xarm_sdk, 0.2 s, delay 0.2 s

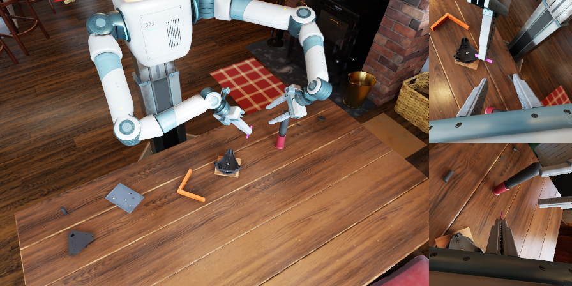R 547 179 206, 28 57 -77, 80 31 51, 2. L 566 281 273, -53 -36 -77, -84 31 44, 59. Base. Camera 1318 -409 1220, -58 31 -75, 49 87 -2
right.set_servo_cartesian([546.5, 178.8, 205.9, 146.4, -21.5, 125.1])
right.set_gripper_position(13)
left.set_servo_cartesian([566.4, 280.7, 273.1, 150.4, -28.0, -95.6])
left.set_gripper_position(393)
base.move(0.0, 0.0, 0.0)

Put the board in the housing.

right.set_servo_cartesian([562.3, 121.8, 161.3, 171.1, -19.6, 89.1])
right.set_gripper_position(22)
left.set_servo_cartesian([549.3, 358.0, 287.0, 151.1, -5.5, -66.4])
left.set_gripper_position(353)
base.move(0.0, -0.1, 0.0)
